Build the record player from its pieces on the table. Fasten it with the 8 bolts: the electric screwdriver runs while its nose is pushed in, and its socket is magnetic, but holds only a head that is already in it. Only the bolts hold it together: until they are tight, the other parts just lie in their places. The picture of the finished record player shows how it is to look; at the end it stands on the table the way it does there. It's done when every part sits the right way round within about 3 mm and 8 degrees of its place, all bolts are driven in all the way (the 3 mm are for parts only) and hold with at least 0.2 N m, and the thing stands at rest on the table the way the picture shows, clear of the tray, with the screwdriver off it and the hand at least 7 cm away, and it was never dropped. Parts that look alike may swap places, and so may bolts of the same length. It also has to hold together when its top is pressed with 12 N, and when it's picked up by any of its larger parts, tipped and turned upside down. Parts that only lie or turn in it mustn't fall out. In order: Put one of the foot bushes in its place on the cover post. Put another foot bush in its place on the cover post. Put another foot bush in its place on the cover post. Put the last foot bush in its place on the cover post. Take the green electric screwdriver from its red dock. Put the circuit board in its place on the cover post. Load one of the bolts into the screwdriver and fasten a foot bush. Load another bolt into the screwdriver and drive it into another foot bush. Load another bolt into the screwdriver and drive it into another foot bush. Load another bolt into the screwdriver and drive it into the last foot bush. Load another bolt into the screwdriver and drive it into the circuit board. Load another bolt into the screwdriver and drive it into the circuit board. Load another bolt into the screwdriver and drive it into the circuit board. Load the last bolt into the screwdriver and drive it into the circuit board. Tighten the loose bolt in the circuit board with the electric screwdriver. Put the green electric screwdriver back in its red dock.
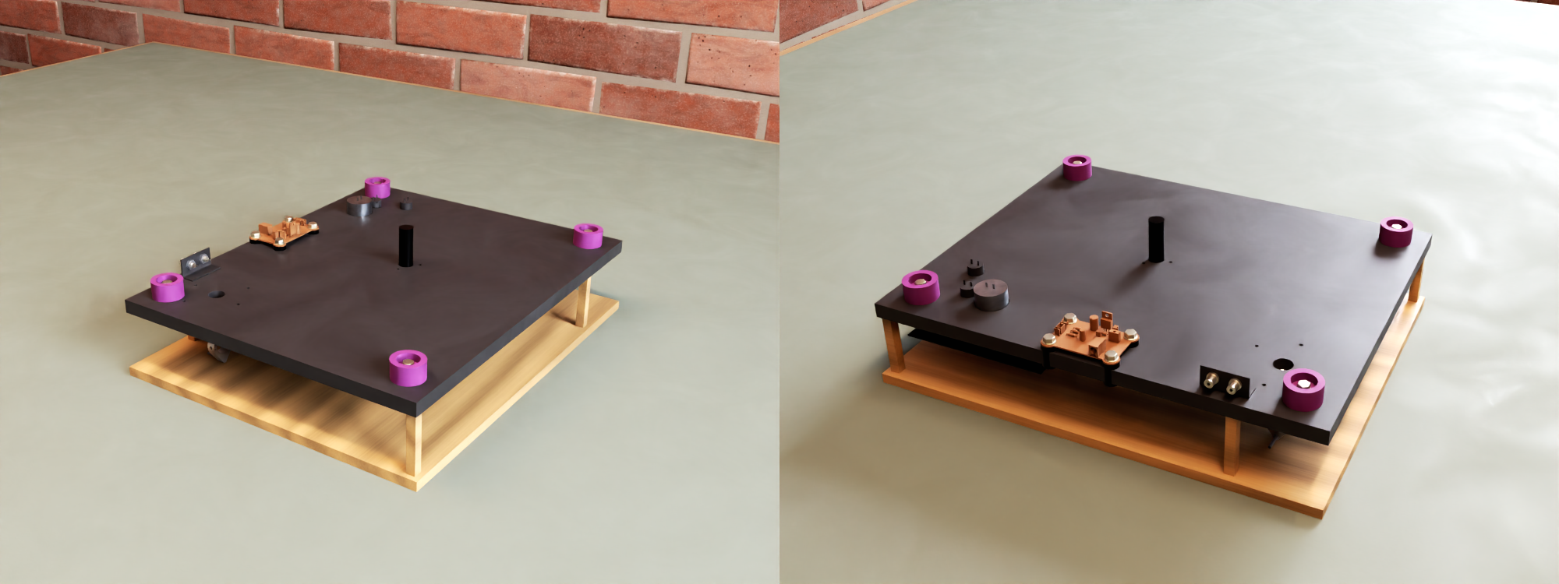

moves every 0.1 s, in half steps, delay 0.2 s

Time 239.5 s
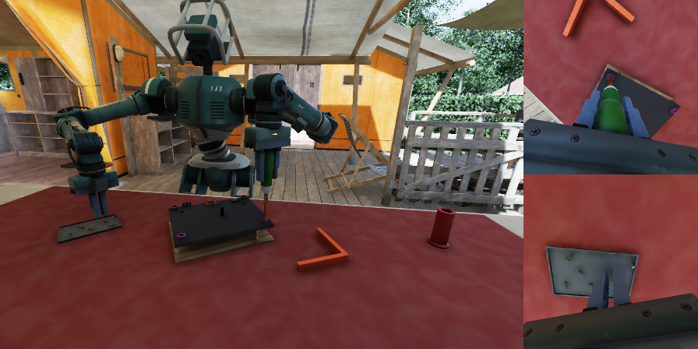C518 R378589416500600500556500583008e328525471 L503551396499600500422499438034e548525449

R504512498
R503512499
R502512501
R500514500
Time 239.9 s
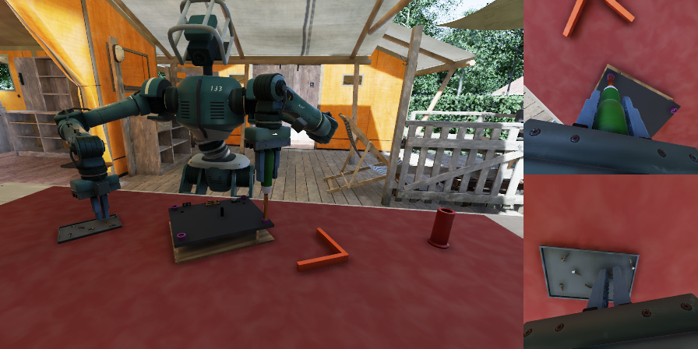C518 R379592416500600500556500583008e329527470 L503551396499600500422499438034e548525449

R501514498
R501510498
R501506498
R500500500
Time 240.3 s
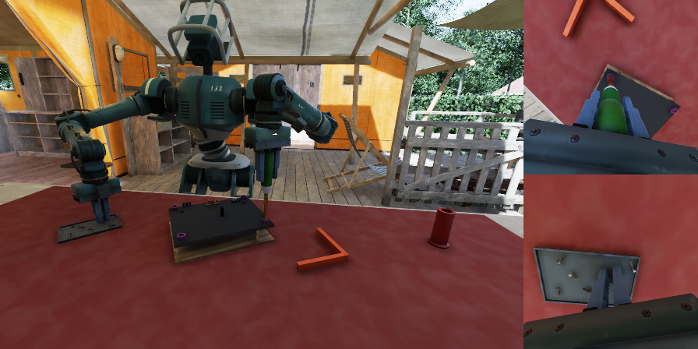C518 R379594416500600500556500583008e329528470 L503551396499600500422499438034e548525449

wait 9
R501500498500500500491
hold
hold
hold
hold
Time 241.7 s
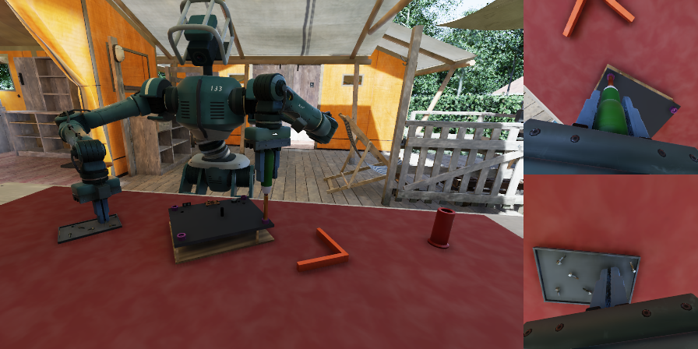C518 R379594416500600500556500583002e329528470 L503551396499600500422499438034e548525449

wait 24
L500504500
L501496498e499490497
L501494498
L500496500e506484499
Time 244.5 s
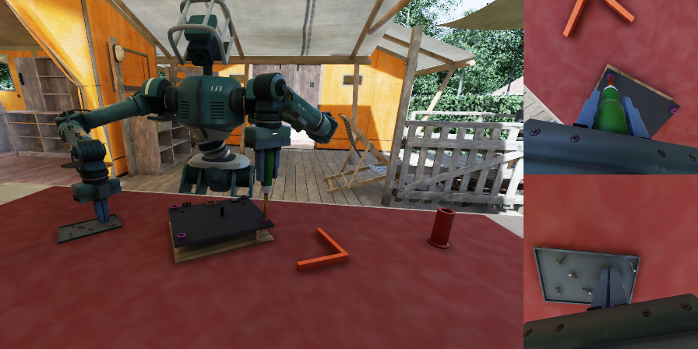C518 R379594416500600500556500583002e329527470 L503551396500600500422500438034e548524449

L500496500
Le506484502
L500494500
L502492501e506484502
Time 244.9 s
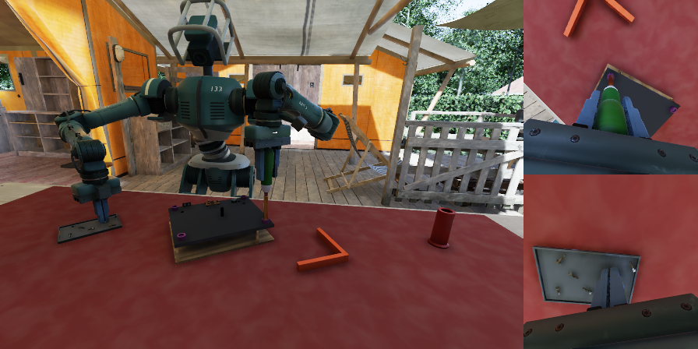C518 R379594416500600500556500583002e329528470 L503550396500600501422500438034e549521449

L502490501
L500488500e504482500
hold
hold
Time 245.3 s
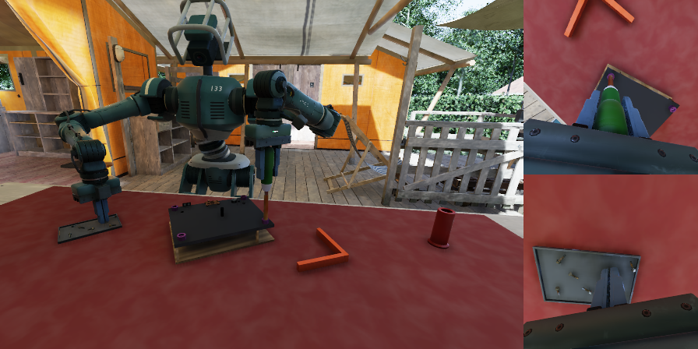C518 R379594416500600500556500583002e329527470 L503549396500600501422500438034e550518449

R500502500
hold
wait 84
R500494500 L499490502
R501470503499498497500 L496464502e504470498
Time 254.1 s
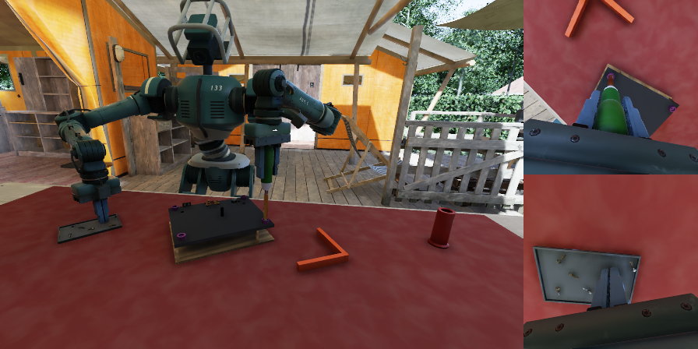C518 R379594416500600500556500583002e329527470 L503549396500600501422500438034e550518449

R507450504498490489500 L483444508498502503500e507450497
R522450514495472471500 L450452525493508510500e511448502
R537464524493456455500 L419476540492514516500
R543472530492448447500 L400492547491516521500e497494498
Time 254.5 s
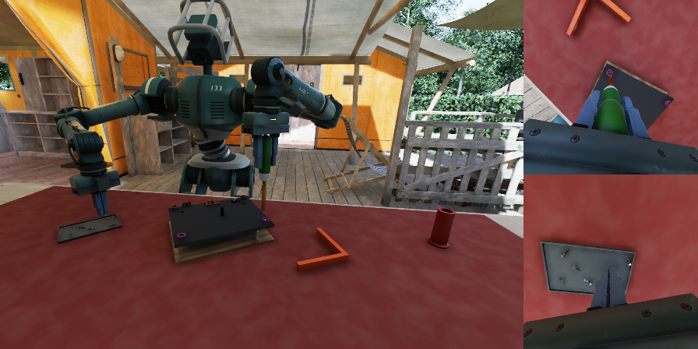C518 R381586417509600498548497588002e326525473 L498541398497600499420497440034e551510448

R544476531491446444500e473508545 L393498547490516522500
R543478533491448444500 L396500547490516522500e486510489
R539482535492448447500 L397502548491516521500
R534476529491454451500 L398496551490516522500
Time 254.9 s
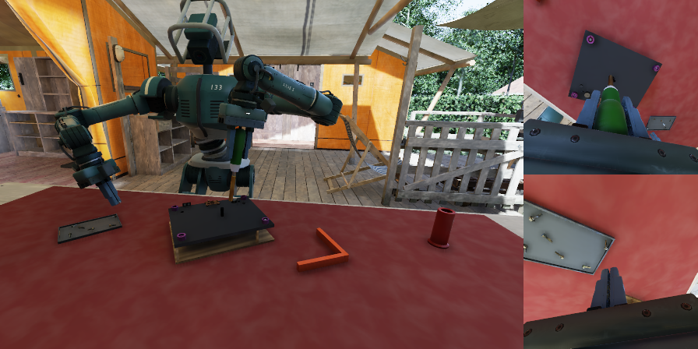C518 R390581423546589503510492599002e321527482 L477541408482598493416481450034e549511447

R528482527493462460500 L399500553490516522500
R519486519495472471500 L398498551490516522500
R511492512496482483500 L395496549491516521500
R505496503500492493500 L395496549490516522500
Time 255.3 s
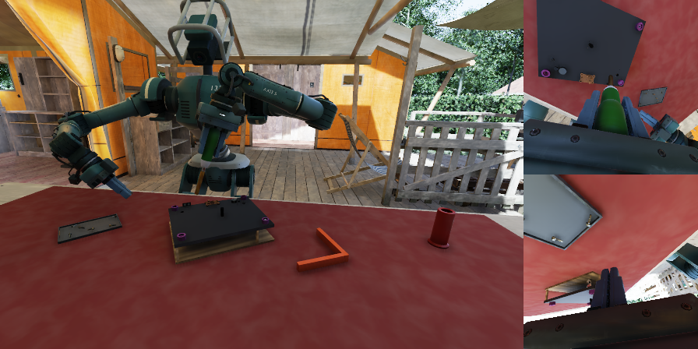C518 R396577429567572514481499598002e321530485 L456540418466594489415465461034e543514443

R502500501 L399498546489514521500
R500500500500500500500 L399500546489514521500
L399506542491514521500
L414520530495512516500
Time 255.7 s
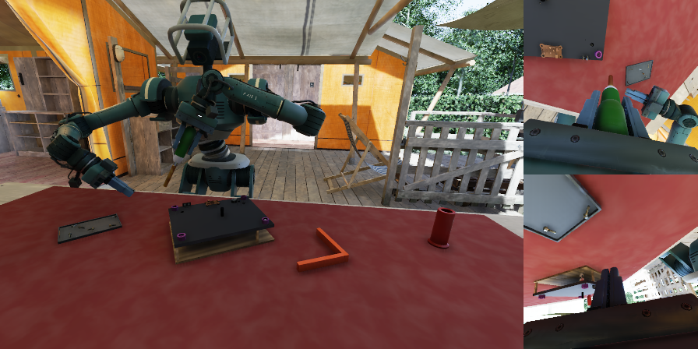C518 R396577429569570516477500597002e321531485 L434540428452586486418450474034e531518437

L433530516496508509500
L456530505497504505500
L478522498
hold
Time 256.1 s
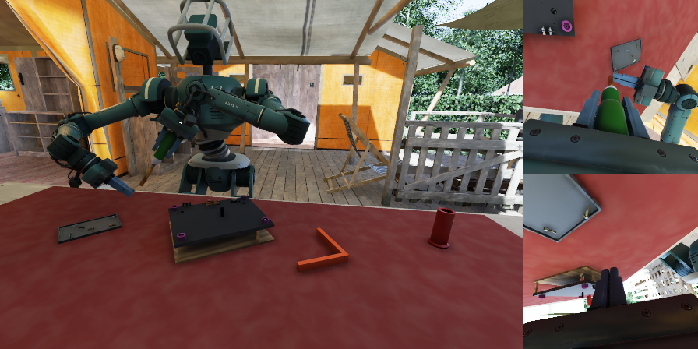C518 R396577429569570516477500597002e321531485 L419546432444582487420443481034e521524434

hold
hold
hold
hold
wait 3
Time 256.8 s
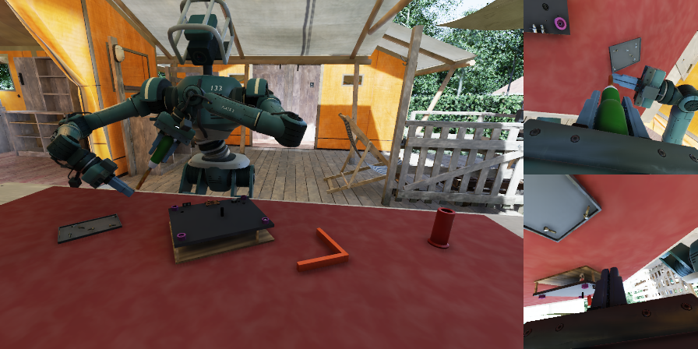C518 R396577429569570516477500597002e321531485 L418547432444582487420442481034e520525434

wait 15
L499500502
L492500505
L487500508
L488502507
L491504503
L492506502
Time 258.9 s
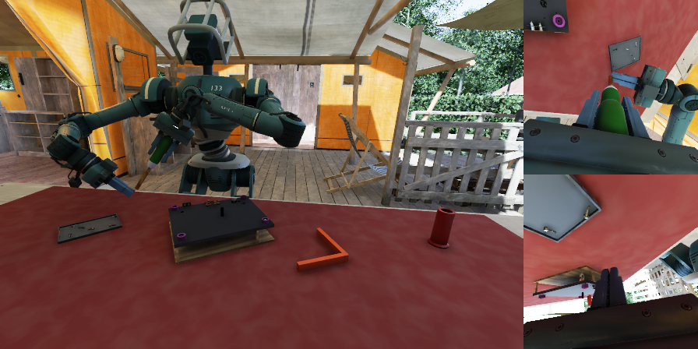C518 R396577429569570516477500597002e321531485 L416547433444582487420443481034e518525434

L493506500
hold
hold
hold
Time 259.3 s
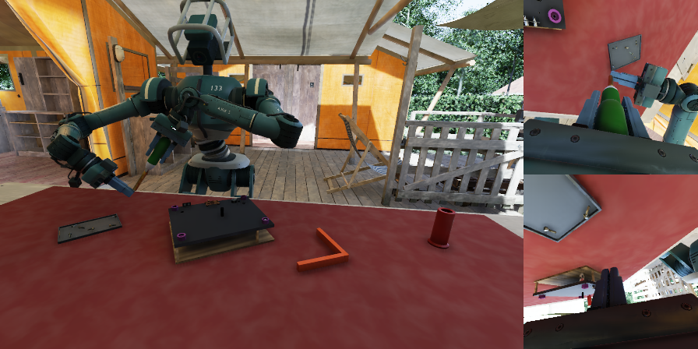C518 R396577429569570516477500597002e321531485 L415549433444582487420443481034e517526434

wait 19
L497502501
L491510499
L487518499
L489514498
hold
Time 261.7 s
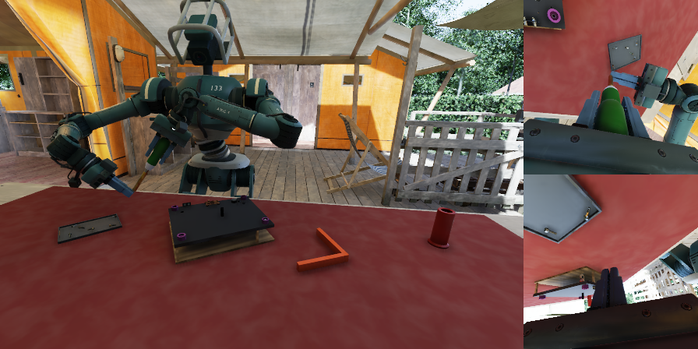C518 R396577429569571516477500597002e321531485 L414550433444582487420443481034e516527434

hold
L498502499
L503496499
L507492500
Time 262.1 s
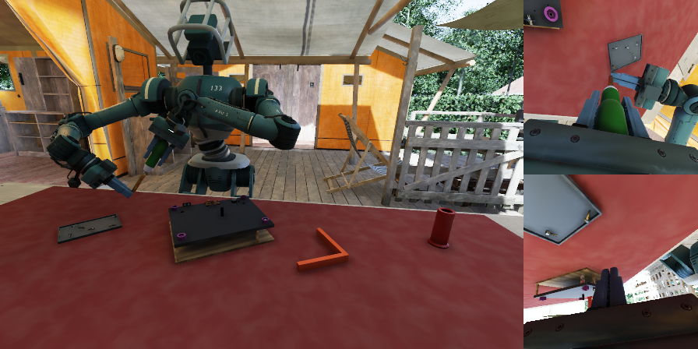C518 R395577429568571516477500597001e321531485 L414550433444582487420443481034e516527434

hold
hold
hold
hold
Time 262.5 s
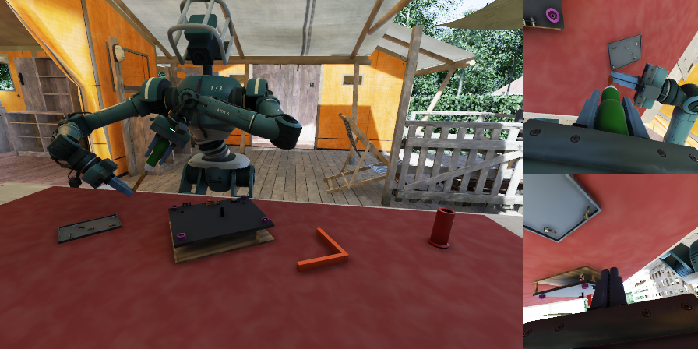C518 R396577429569570516477500597002e321531485 L414549433444582487420443481034e517527434

L500498500
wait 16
R502500501500500500515
R502500501500500500510
hold
hold
hold
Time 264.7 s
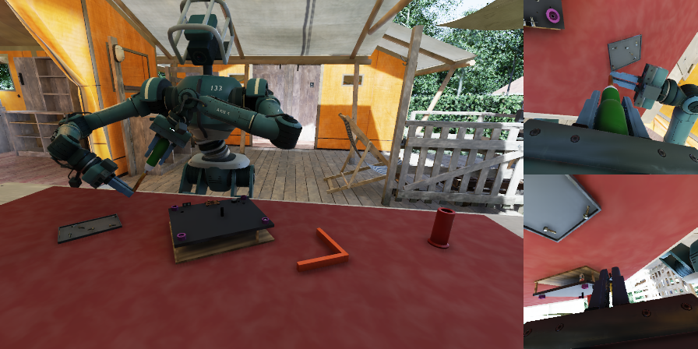C518 R396577429569570516477500597012e321531485 L414549433444582487420443481034e517526434

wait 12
R491496496499500502500 L507490500500502500500
R471486486497498508500 L522472502498504499500
R455490466494498524500 L533462497493516493500
R448512440487496546500 L530470486484538480500
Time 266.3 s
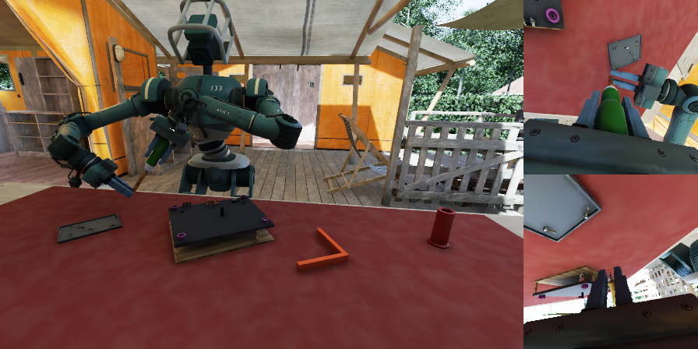C518 R395576429569571516477500597012e321530485 L415548433444582487420443482034e518525434

R445534424483494563504 L524480475477556473500
R442542417480492571500 L520488473475562469500
R446538422480494568500 L521490471475564469500
R450534430482494560497 L522490469476566470500
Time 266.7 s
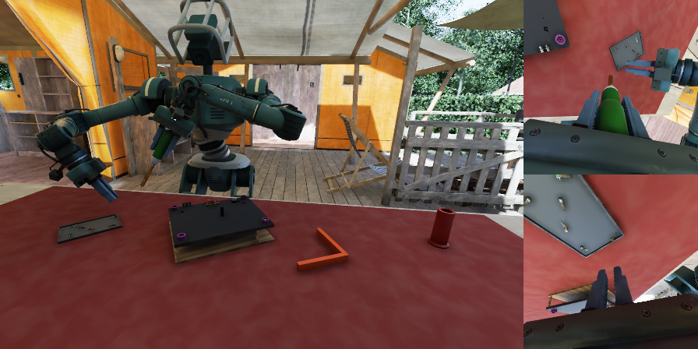C518 R384579416540591510473501596016e326526474 L421543430453588492412454513034e518517432

R460532448485496545500 L522492469480566473500
R476528470491498525500 L522492469481568474500
R490522489496500509500 L520490470486568474500
L520490470487568475500
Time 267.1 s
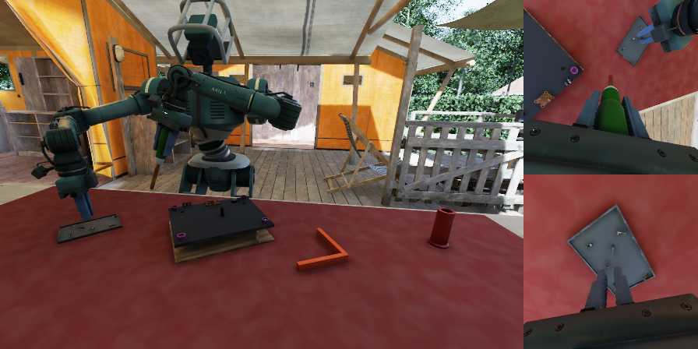C518 R375587403503600500469501595013e333525466 L426541423470595496422478559034e514510430

R500504500499498502500 L521492471490570475500
R500500500 L523492472493570474500
L520494473495566475500
L517508473496556481500e481478500
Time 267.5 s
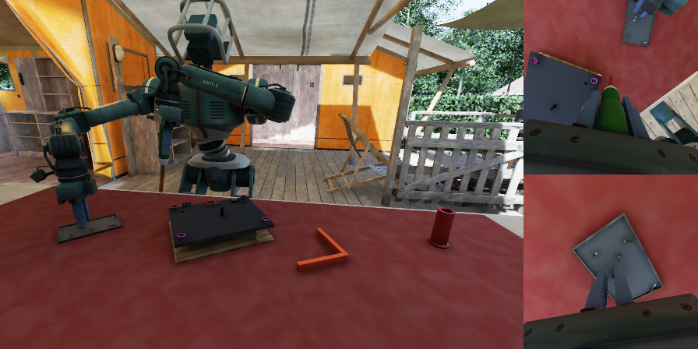C518 R374589403501600500469501595013e333525465 L430540417487599500458495591034e508505429

Re499494497 L513518480497540486500e493478500
L507524490497520493500e497486501
L499518497497508498500
hold
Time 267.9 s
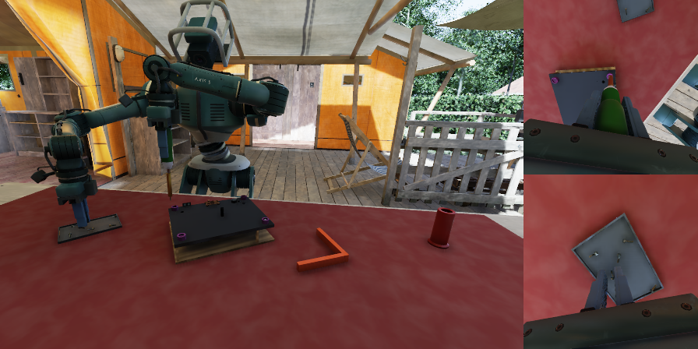C518 R374588402501600499469501595013e333524465 L434542412500600500492500600034e505501429

hold
hold
hold
hold
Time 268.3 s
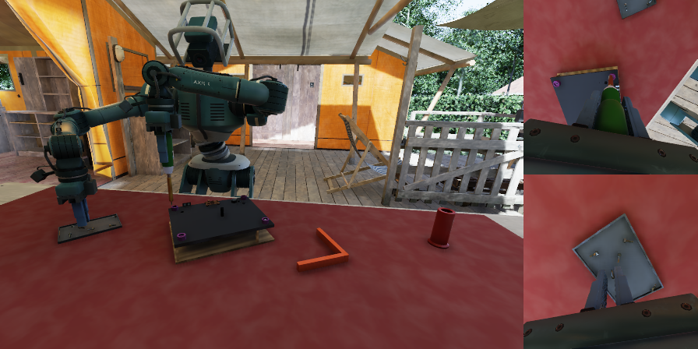C518 R374589403501600499469501595013e333525465 L433544412501600499494501600034e505501429

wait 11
L502500501
L505502503
L507504507
L507504507
L506504506
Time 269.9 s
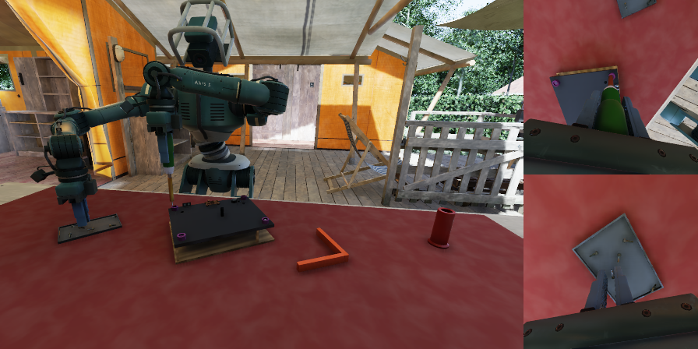C518 R374589403501600499469501595013e333525465 L434545413501600499494501600034e507502429

L502506504
L502508501
L500506500
L500504500
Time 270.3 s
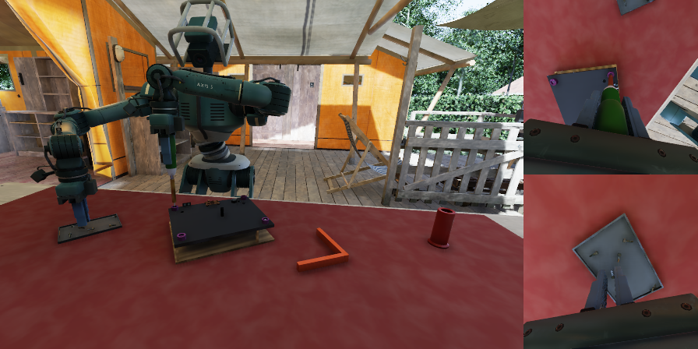C518 R374589403501600499469501595013e333525465 L435546414501600499494501600034e508503429

L500504500
L502504501
L502504501
L501504503
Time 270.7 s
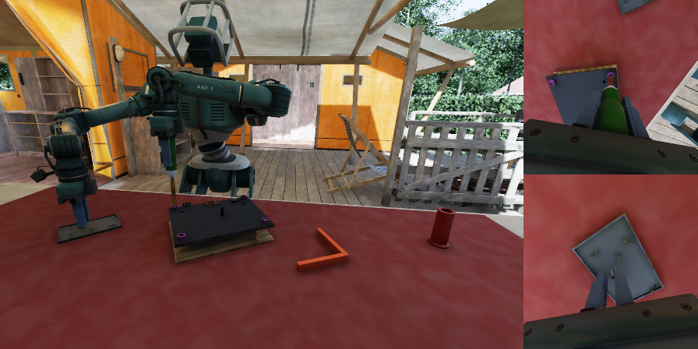C518 R374589403501600499469501595013e333525465 L435547414501600499494501600034e508503429

L499504502
L499506502
L500508500
L502508501
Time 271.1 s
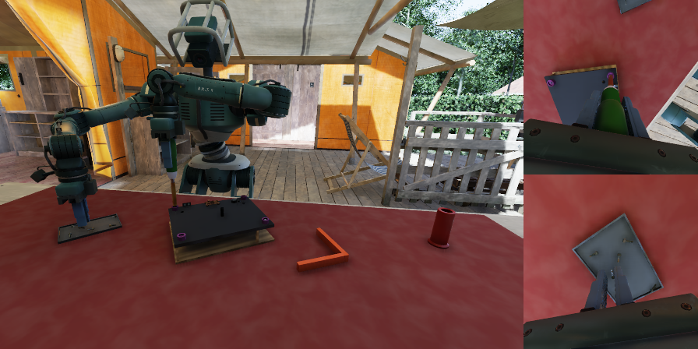C518 R374589403501600499469501595013e333525465 L435549414501600499494501600034e508504429

L500498500
L500498500
hold
hold
